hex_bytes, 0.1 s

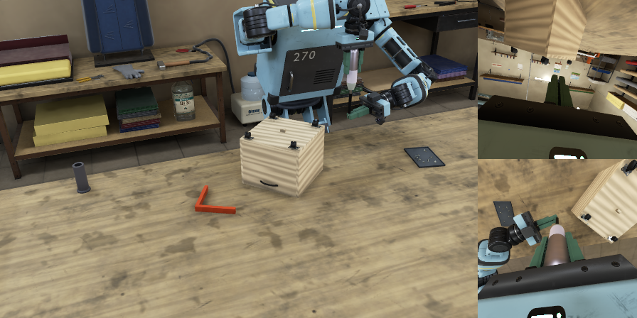R 350 490 1507, -1 100 -1, -95 -1 -31, 32. L 359 655 1509, -90 17 -40, 41 0 -91, 2. Base. Camera 1622, -2 47 88, 100 5 0

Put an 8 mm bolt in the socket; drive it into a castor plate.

800800800800800800FFF800800800800800800FFF800800800
